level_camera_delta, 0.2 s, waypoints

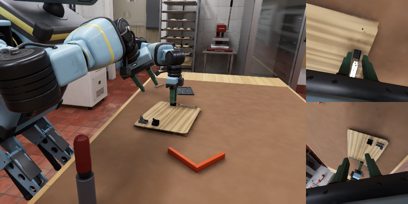R -11 215 752, 45 82 36, -88 47 3, 40. L 107 382 1068, 1 100 -2, 38 2 92, 26. Base. Camera 426, 1 35 94, 100 -2 0

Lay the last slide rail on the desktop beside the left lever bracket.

R500500500 L500476508500497500505
